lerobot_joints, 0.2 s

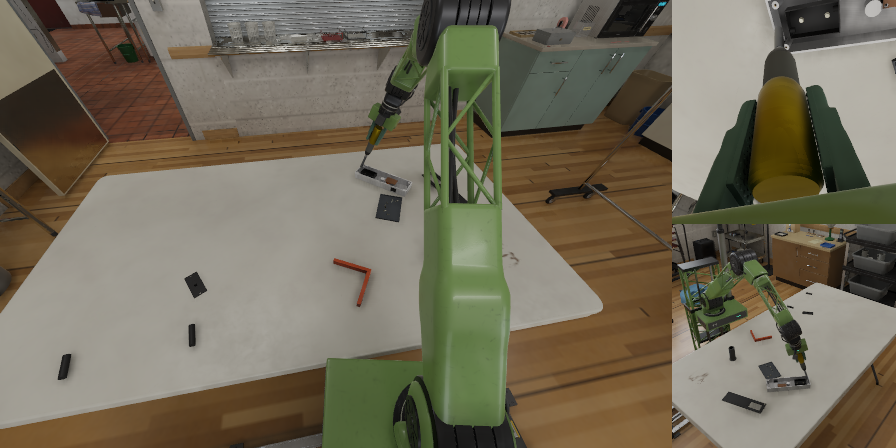R joints 0 46 80 22 55 17, 994 78 189, 2 32 -95, -49 -82 -29, 34. Torso joints 587. Base. Head 2 48. Camera 19 197 747, 67 2 -74, 3 -100 0
{"j1.pos": -0.2, "j2.pos": 46.3, "j3.pos": 79.8, "j4.pos": 22.1, "j5.pos": 55.3, "j6.pos": 16.7, "grip.pos": 33, "t1.pos": 586.9, "forward.pos": 0.0, "left.pos": 0.0, "turn_left.pos": 0.0, "pan.pos": 1.9, "tilt.pos": 47.9}

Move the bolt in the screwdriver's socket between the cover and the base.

{"j1.pos": -0.2, "j2.pos": 46.2, "j3.pos": 79.8, "j4.pos": 22.1, "j5.pos": 55.3, "j6.pos": 16.6, "grip.pos": 0, "t1.pos": 587.0, "forward.pos": -0.1, "left.pos": 0.2, "turn_left.pos": 0.0, "pan.pos": 2.0, "tilt.pos": 47.9}
